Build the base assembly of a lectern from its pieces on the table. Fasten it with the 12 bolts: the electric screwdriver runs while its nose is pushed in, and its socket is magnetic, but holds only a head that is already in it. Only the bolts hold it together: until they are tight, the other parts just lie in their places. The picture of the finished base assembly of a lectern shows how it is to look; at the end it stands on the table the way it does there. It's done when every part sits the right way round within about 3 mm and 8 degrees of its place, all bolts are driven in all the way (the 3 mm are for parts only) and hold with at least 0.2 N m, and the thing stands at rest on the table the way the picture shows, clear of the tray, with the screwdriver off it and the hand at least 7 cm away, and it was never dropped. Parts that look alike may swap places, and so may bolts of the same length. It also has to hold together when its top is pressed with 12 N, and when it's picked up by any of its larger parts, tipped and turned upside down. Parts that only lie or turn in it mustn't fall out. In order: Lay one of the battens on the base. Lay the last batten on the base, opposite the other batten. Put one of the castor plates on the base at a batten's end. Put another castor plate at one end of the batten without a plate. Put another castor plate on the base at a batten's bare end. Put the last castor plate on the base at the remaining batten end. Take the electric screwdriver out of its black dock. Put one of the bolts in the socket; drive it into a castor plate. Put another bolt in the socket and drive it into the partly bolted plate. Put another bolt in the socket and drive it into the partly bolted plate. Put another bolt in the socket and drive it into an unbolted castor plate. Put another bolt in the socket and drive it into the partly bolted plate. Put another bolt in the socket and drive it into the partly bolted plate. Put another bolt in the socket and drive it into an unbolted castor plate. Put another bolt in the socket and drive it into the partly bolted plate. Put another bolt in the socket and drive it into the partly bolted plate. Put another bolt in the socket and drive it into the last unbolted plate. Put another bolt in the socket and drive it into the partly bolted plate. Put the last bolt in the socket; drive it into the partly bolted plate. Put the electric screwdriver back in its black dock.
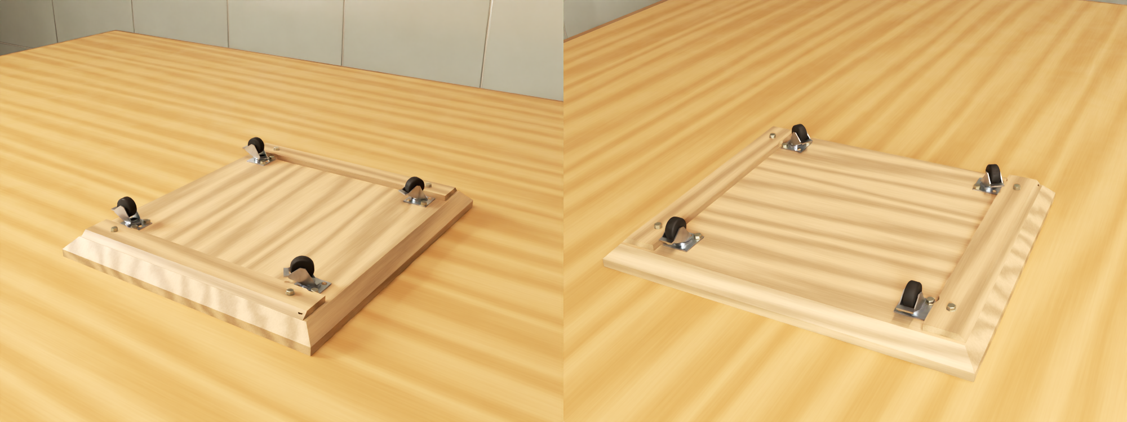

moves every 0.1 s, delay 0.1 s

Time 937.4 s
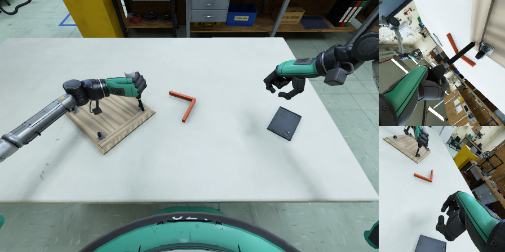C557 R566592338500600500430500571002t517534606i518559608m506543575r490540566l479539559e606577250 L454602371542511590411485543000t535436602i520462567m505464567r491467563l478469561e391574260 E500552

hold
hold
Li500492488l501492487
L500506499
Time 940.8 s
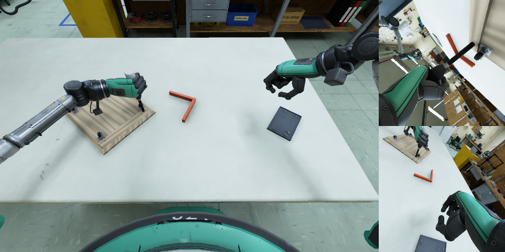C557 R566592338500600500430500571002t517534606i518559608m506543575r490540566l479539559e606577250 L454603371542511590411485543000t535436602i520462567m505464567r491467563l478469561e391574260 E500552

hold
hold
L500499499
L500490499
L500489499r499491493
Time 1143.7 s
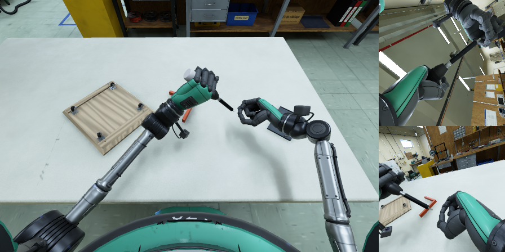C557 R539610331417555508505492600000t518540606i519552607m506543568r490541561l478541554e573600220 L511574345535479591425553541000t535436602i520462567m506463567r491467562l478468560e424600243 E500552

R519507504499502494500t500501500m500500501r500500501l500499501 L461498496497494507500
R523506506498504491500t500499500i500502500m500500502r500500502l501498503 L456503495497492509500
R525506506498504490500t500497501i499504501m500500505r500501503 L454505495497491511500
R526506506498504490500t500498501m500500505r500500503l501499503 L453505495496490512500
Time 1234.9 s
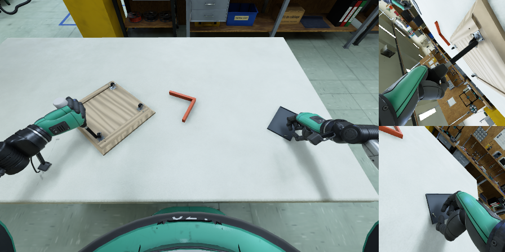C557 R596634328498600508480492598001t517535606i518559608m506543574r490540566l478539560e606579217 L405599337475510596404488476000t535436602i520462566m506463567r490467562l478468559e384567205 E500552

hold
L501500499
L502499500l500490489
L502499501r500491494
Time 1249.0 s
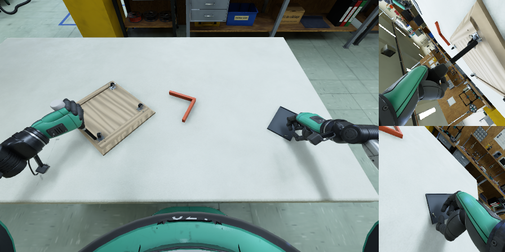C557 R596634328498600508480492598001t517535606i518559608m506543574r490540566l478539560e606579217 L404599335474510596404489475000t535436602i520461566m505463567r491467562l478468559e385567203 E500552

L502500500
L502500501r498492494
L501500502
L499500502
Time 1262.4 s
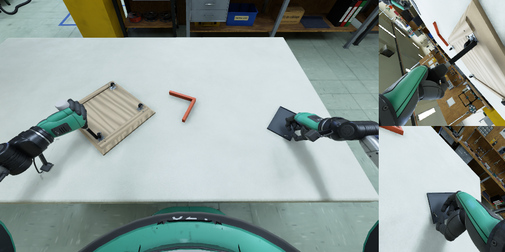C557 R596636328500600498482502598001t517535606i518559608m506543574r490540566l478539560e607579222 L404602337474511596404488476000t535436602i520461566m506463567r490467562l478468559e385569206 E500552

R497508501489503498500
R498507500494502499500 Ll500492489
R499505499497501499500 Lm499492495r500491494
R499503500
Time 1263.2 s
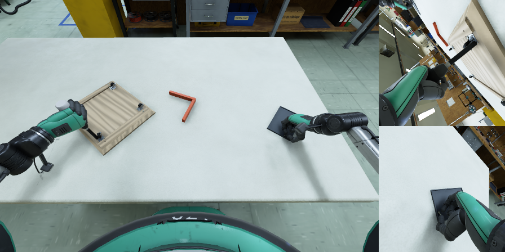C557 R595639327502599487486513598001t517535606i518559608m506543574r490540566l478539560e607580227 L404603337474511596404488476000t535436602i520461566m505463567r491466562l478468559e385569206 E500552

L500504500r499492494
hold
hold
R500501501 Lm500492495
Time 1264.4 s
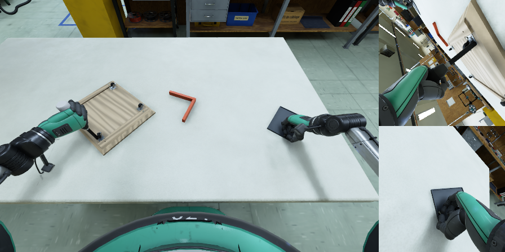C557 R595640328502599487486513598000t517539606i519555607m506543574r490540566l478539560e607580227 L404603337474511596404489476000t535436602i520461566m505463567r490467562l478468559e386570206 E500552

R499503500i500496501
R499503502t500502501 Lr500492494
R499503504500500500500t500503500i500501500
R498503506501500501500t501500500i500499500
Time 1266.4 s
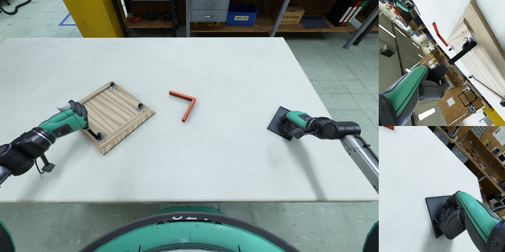C557 R594641336499600508485492599000t517540605i520551607m506545563r490542556l478542551e603583225 L404603337474511596404489476000t535436602i520461566m506463567r491467562l478468559e386570206 E500552

hold
Rt501503499i501497498m500500501r500500501l500499501
Rt500499500i499502499m500498504r500499502 Li501492491
R499503500t500496501i499507500m500499509r500498505l501498505 Lr498491494
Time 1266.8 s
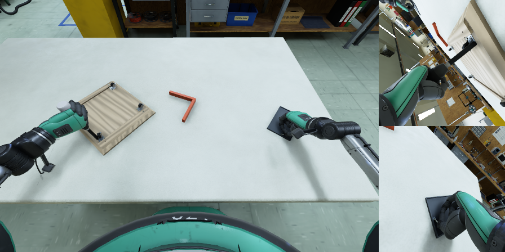C557 R594641336499600508485492599000t518541605i520551607m506544564r490542557l478541551e605582225 L404604337474511596404489476000t535436602i520461566m506463567r491467562l478468559e386570206 E500552

Rt500495502i499508501m500501508r500498508l501498507
R500502500t500495502m500500506r500499507
R500503500t500495503i499504502m500499503l500499504
R499503500t500495503i499503502m500500502r500500502l500500502 Ll501492490
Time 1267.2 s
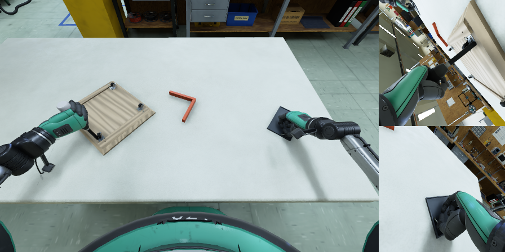C557 R594641336499600508485492599000t518538605i519558607m506543573r490540565l479539558e605582226 L404604337474511596404489476000t535436602i520461566m506463567r490467562l478468559e386570206 E500552

R498503499t500495503m500500502 Lr499491494
Rt500495503
R498504499t500497502i499501501
Rt500499501i500499500
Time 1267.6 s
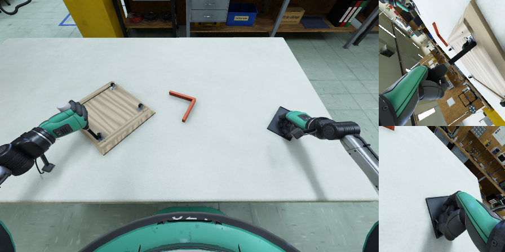C557 R593641336499600508485492599000t517537605i518559608m506543575r490540566l479539560e605582225 L404604337474511596404488476000t535436602i520461566m506463567r490466562l478468559e386570206 E500552

R498503499t501502500i501497499m500500498r500500499l500500499 Li500493490m499492495
Rt501505498i501495497m500500497r500500497l501500497
Ri501495497m500500497
Rm500500497r500500497l501500497 Lr500491494
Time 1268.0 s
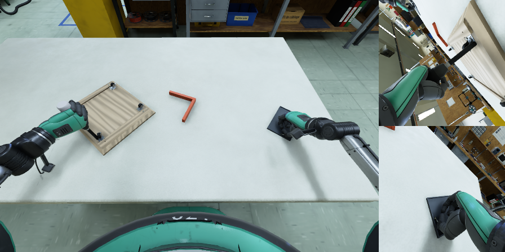C557 R593641335499600508485492599000t518541603i519555605m507543572r490540563l479539557e605582225 L404604337474511596404488476000t535436602i520461566m505463567r490466562l478468559e386570206 E500552

R499499501i500498500m500500497r500500497l500500498
R499500501t500502500m500500497l500500498
R500504501i500498500m500500497r500500497l500500498 Ll500492490
R500503500t500503500i500497500m500500497l500501498
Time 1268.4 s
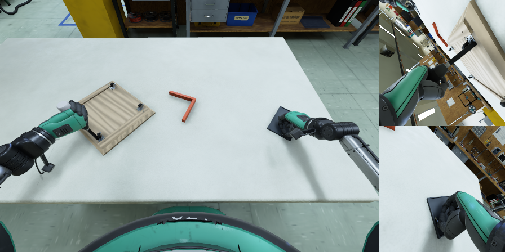C557 R593641336499600508485492599000t518541603i519553605m507543568r490540560l479539555e604582225 L404604337474511596404488476000t535436602i520461566m505463567r491466562l478468559e386570206 E500552

Rm500500497r500501497l500501498 Lm500492494
Rm500500497l500501498 Lr499492493
Rt500503499m500500497r500501498l500501498
Ri501497499m500501498r500501498 Ll500492489
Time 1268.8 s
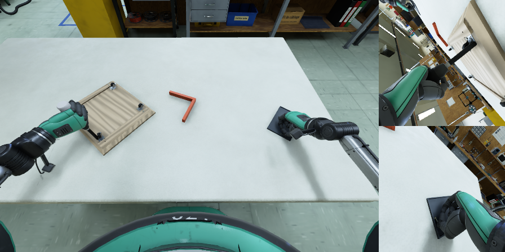C557 R593641336499600508485492599000t518542604i519553606m507543564r490541558l479541552e605582225 L404604337474511596404489476000t535436602i520461566m505463567r491467562l478468559e386570206 E500552

R500504500l500501499
Rm500501499r499501499
Rr499502499
Ri500497499e508493502
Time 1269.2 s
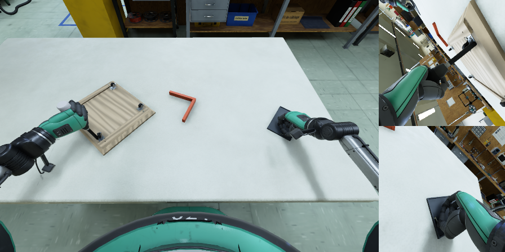C557 R593641336499600508485492599000t518542604i520553606m507545563r490542556l478542551e605582226 L404604337474511596404489476000t535436602i520461566m505463567r491467562l478468559e386570206 E500552

hold
L500500500
L500492500
L500488500
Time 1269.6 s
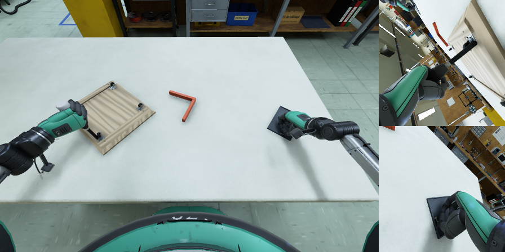C557 R593641335499600508485492599000t518541604i519553606m507545563r490543556l478542551e607580226 L404602337474511596404488475000t535436602i520461566m505463567r491467562l478468559e385569205 E500552

Rt501504499 L501490501m500492494r498492494
hold
hold
L501499500
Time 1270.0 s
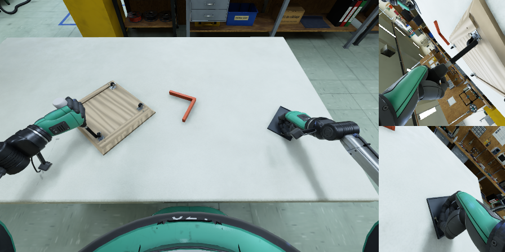C557 R593641335499600508485492599000t518542604i519553606m507545563r490543556l478542551e607580226 L405600337474509596404489475000t535436602i520461566m506463566r490467562l478468559e385568205 E500552

hold
Lm500492495
Lr499491494
hold
L500496501
L500492500
L500487500
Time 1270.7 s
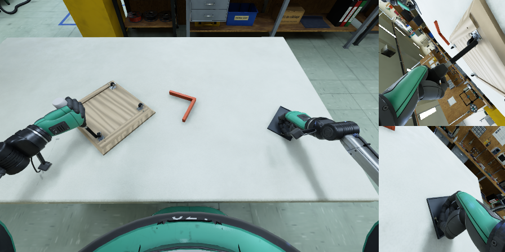C557 R593641335499600508485492599000t518542604i519553606m507545563r490543556l478542551e607580226 L404599337474509596404489475000t535436602i520461566m506463567r490467562l478468559e385567205 E500552

L501484500r500492494
L505487500499500501500l501492489
L510491501
L514495501499500502500
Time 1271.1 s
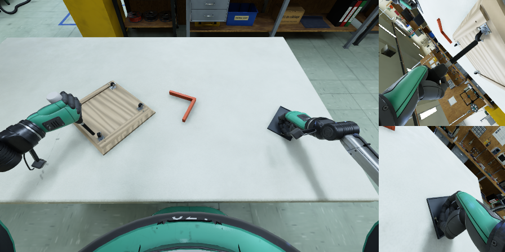C557 R593641335499600508485492599000t518542604i519553606m507545563r490543556l478542551e607580226 L406593337474510596404488476000t535436602i520461566m506463567r491467562l478468559e382563205 E500552

L516499501499500503500i501493489
L515503501
L512506501499500501500l500492489
L507510500499500501500r499492494
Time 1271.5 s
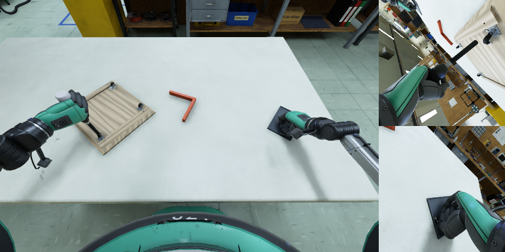C557 R593641335499600508485492599000t518542604i519553606m507545563r490543556l478542551e607580226 L412593337474509596404485475000t535436602i520461566m506463567r491467562l478468559e381563207 E500552

L503513501
L500513501
L499510501r498492494
L499506501
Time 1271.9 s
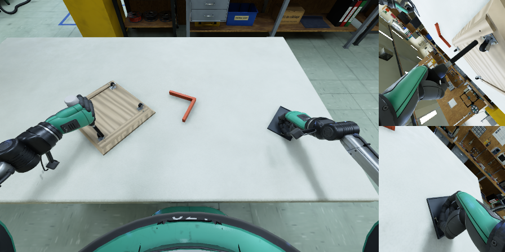C557 R593641335499600508485492599000t518542604i519553606m507545563r490543556l478542551e607580226 L413599337474509596404484475000t535436602i521461566m506463567r491467562l478468559e384567207 E500552

L499504501i500493490
hold
hold
hold
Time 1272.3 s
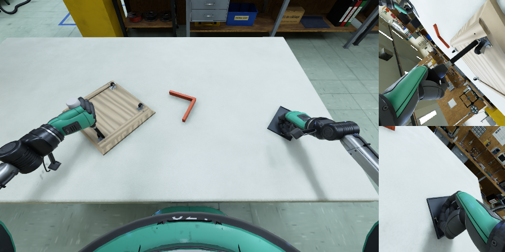C557 R593641335499600508485492599000t518542604i519553606m507545563r490543556l478542551e607580226 L412600337474509596404484475000t535436602i520461566m505463567r490467562l478468559e384567207 E500552

hold
Lm499492494
hold
L500500500r499492494
L500502500
L500504501
L500505501
L500505501
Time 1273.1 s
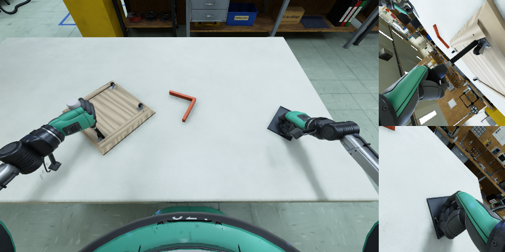C557 R593641335499600508485492599000t518542604i519553606m507545563r490543556l478542551e607580226 L412601337474509596404484476000t535436602i520461566m505463566r490467562l478468559e385569207 E500552

L500506500r500492494
hold
hold
Lm500492495
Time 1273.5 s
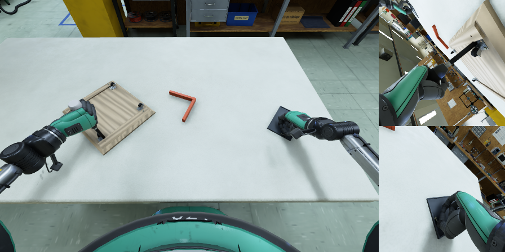C557 R593641335499600508485492599000t518542604i519553606m507545563r490543556l478542551e607580226 L412602338474509596404484475000t535436602i520461566m505463566r491467562l478468559e385569207 E500552

Lr499491494l500492490
hold
hold
hold
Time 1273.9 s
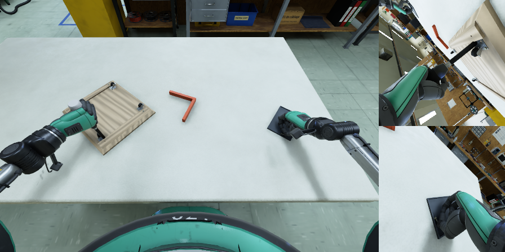C557 R593641335499600508485492599000t518542604i519553606m507545563r490543556l478542551e607580226 L412602338474510596404484475000t535436602i520461566m505463566r491467562l478468559e385569207 E500552

L500504500
hold
L501504499
L501504499m500491495
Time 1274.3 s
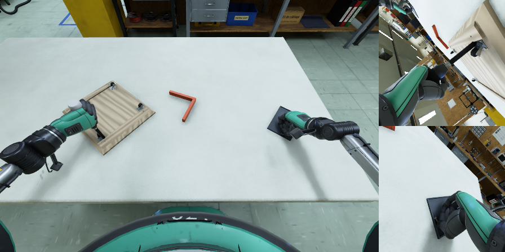C557 R593641335499600508485492599000t518542604i519553606m507545563r490543556l478542551e607580226 L412603338473510596404484475000t535436602i520462566m505463566r491467562l478468559e385569207 E500552

hold
hold
L500504499r498491494
hold
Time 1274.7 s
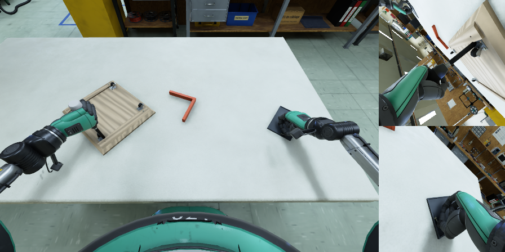C557 R593641335499600508485492599000t518542604i519553606m507545563r490543556l478542551e607580226 L412603338474510596404484476000t535436602i520461566m506463567r491467562l478468559e385569207 E500552

hold
hold
hold
Ll501492490
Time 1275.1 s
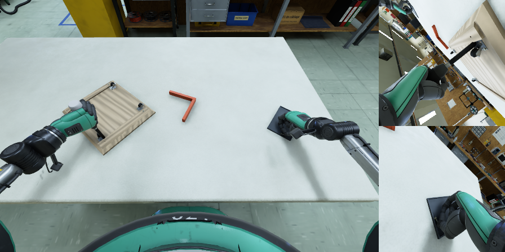C557 R593641335499600508485492599000t518542604i519553606m507545563r490543556l478542551e607580226 L412603338474510596404484476000t535436602i520461566m506463567r490467562l478468559e385569207 E500552

Lr499491494
R500502500 L501499499
R500498500 L501490499i500493490
R500495500 L501489499
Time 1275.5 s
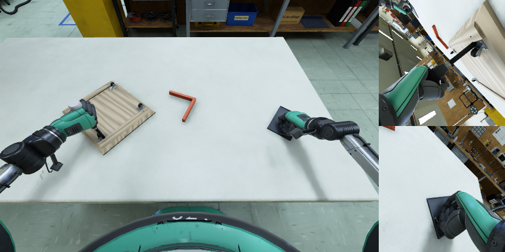C557 R593641335499600508485492599000t518542605i519553606m507545563r490543556l478542551e607580225 L412602337474510596404484476000t535436602i520461566m506463567r490467562l478468559e384568207 E500552

R501495499i501496499 L501490500
R501496498
R500500500 L500500499
Rt500505498i500496498
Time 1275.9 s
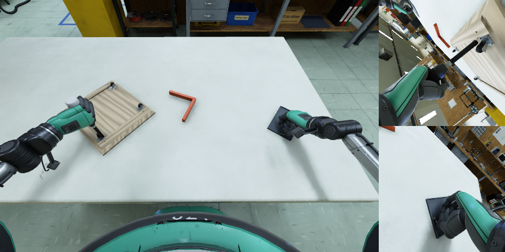C557 R593639335499600508485492599000t518542605i520552607m507545563r490543556l478542551e607579225 L412599337474509596404484476000t535436602i520461566m506463567r490467562l478468559e383567207 E500552

Lr499492494
hold
hold
hold
hold
